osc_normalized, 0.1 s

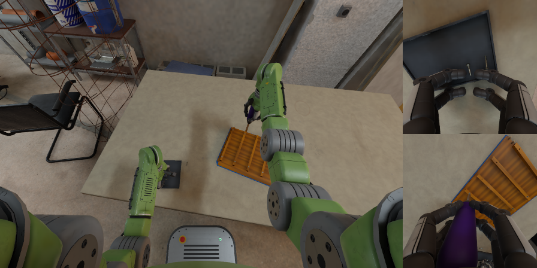R 647 -255 937, -1 2 -100, -95 -31 0, 9, tips 19 -19 145, 18 6 145, -18 7 145, -18 -20 145. L 392 201 761, 1 3 -100, -95 32 0, 11, tips 19 14 130, 18 -13 131, -18 -14 131, -18 14 131. Base. Head 0 56. Camera 106 -1 1592, 56 0 -83, 0 -100 0

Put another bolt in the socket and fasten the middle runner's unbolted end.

[0.000, 0.000, 0.000, 0.000, 0.000, 0.000, 1.00, 0.000, 0.000, 0.000, 0.000, 0.000, 0.000, 0.000, 0.000, 0.000, 0.000, 0.000, 0.000, 0.000, 0.000, 0.000, 0.000, 0.000, 0.000, 0.94, 0.000, -0.016, 0.000, 0.000, 0.016, -0.001, 0.000, 0.016, 0.000, 0.000, -0.016, 0.000, 0.000, 0.000, 0.000, 0.000, 0.000]
